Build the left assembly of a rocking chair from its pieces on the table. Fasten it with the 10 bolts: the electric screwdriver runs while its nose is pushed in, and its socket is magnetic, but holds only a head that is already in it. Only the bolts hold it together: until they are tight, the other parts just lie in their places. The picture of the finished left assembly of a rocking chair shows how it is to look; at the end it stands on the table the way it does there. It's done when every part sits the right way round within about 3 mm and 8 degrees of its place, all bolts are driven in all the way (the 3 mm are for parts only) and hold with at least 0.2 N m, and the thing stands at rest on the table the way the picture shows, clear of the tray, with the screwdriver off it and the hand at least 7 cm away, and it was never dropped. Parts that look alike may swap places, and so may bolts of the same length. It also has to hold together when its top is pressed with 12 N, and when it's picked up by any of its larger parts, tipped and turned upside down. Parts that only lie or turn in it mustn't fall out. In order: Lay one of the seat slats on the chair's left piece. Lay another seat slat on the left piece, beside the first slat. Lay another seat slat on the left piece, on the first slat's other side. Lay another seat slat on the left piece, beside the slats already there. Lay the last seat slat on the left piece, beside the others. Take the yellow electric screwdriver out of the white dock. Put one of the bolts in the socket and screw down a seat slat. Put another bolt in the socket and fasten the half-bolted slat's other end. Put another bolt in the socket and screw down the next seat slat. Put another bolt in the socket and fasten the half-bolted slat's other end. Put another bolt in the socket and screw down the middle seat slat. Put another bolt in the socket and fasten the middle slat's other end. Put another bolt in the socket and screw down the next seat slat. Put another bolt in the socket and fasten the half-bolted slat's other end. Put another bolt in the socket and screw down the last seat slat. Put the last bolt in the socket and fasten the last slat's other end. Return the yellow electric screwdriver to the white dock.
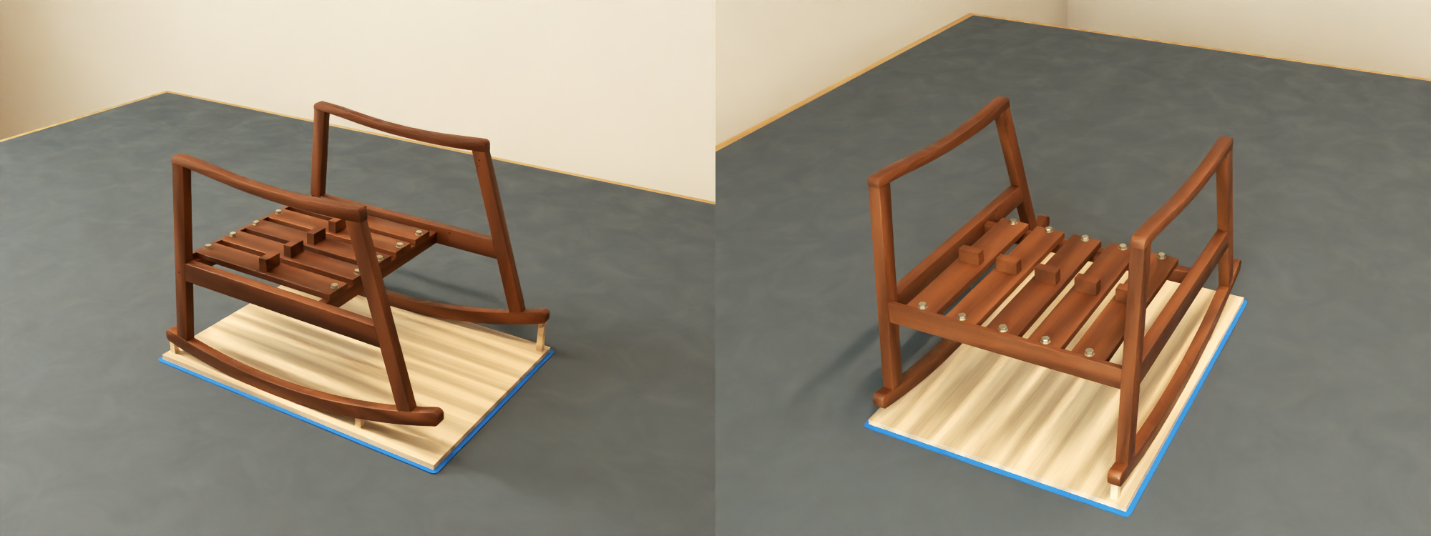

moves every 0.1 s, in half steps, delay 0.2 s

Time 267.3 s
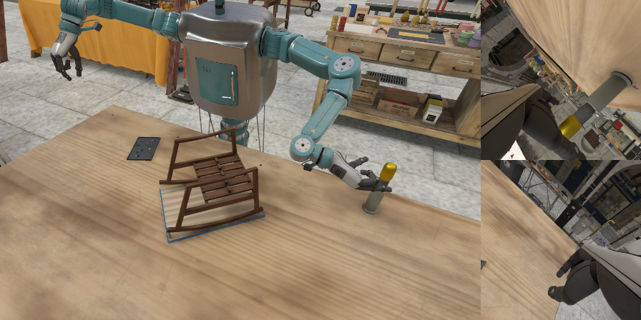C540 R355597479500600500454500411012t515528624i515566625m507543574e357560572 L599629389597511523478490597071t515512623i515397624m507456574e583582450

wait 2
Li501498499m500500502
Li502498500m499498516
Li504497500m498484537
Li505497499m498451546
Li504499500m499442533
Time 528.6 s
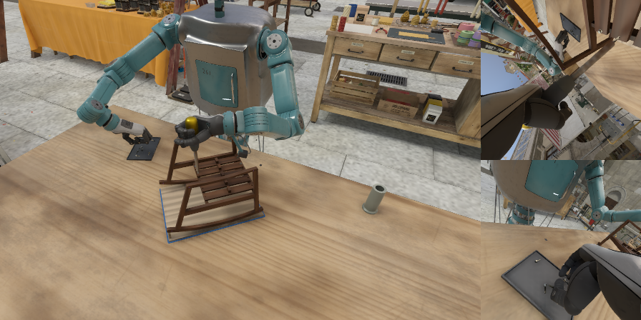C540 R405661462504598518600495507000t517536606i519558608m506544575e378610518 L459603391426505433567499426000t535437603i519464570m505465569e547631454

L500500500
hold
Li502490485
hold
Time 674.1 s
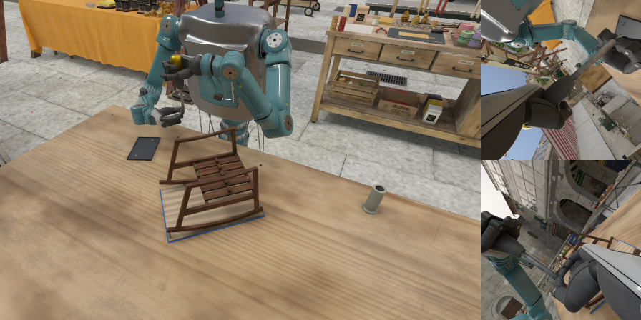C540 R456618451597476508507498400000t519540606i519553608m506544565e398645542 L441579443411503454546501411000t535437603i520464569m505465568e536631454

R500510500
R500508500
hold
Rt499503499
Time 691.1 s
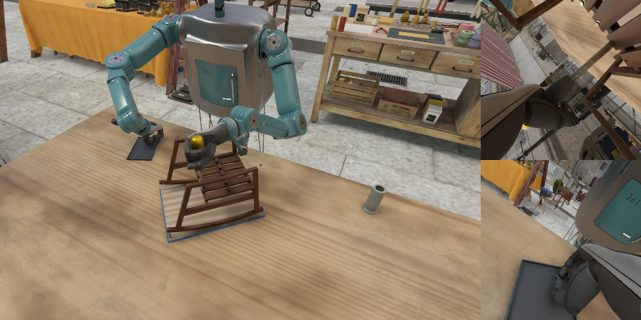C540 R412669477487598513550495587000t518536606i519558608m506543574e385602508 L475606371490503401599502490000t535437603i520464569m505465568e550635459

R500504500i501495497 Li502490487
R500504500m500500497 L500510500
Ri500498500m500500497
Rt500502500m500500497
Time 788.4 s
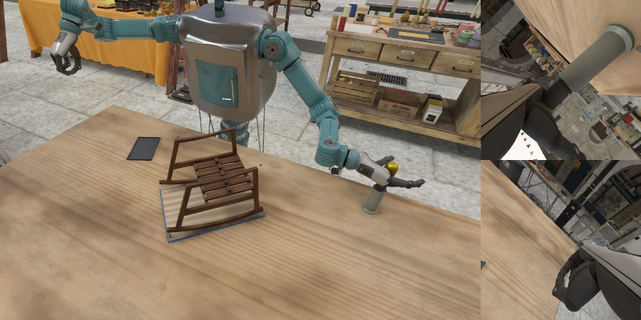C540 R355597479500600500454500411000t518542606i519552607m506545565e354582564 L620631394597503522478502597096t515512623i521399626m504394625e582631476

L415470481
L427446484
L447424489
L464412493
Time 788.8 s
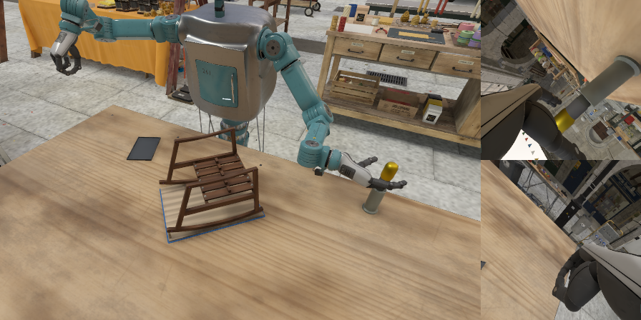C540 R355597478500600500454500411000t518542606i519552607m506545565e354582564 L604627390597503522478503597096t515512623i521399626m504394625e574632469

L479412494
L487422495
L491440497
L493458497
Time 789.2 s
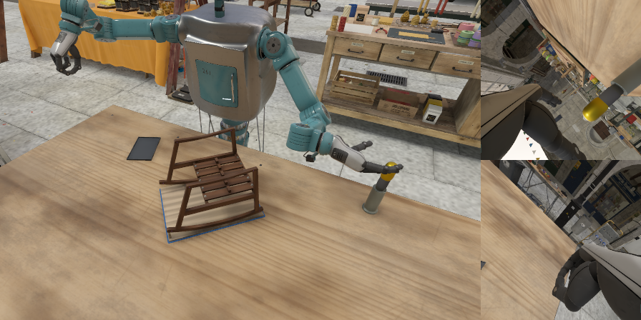C540 R355597478500600500454500411000t518542606i519552607m506545565e354582564 L596609389597503522478503597096t515512623i521399626m504394625e571628462

L496476499
L498486499
hold
L500498500
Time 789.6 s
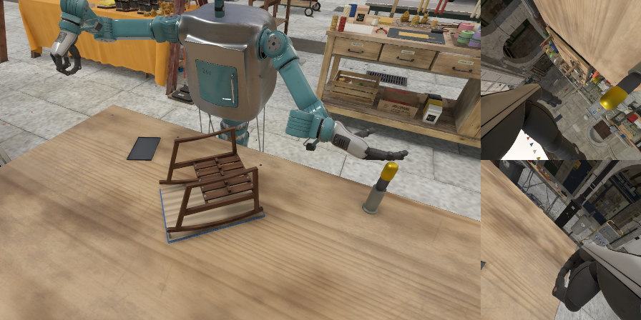C540 R355597478500600500454500411000t518542606i519552607m506545565e354582564 L595601388597503522478503597096t515512623i521399626m504394625e571626460

hold
hold
hold
hold
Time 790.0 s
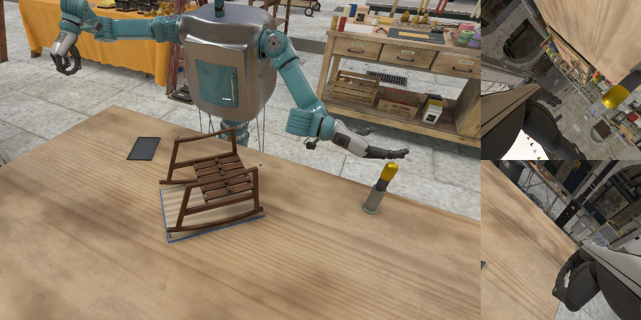C540 R355597478500600500454500411000t518542606i519552607m506545565e354582564 L595600388597503522478503597096t515512623i521399626m504394625e571625460

hold
hold
hold
hold
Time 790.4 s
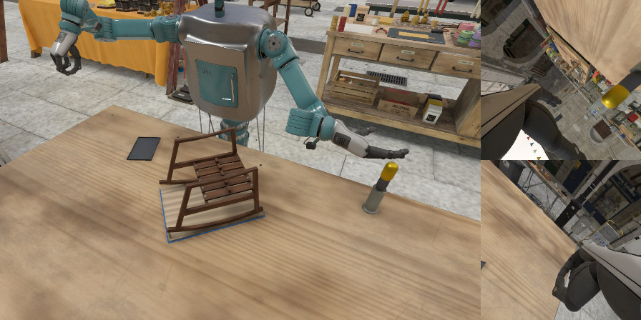C540 R355597478500600500454500411000t518542606i519552607m506545565e354582564 L595600388597503522478503597096t515512623i521399626m504394625e571625460

hold
hold
hold
hold
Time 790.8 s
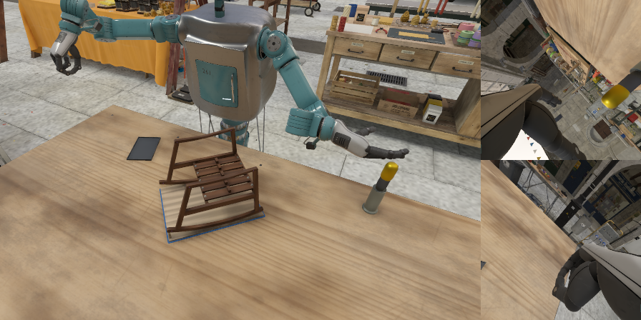C540 R355597478500600500454500411000t518542606i519552607m506545565e354582564 L595600388597503522478503597096t515512623i521399626m504394625e571625460

done
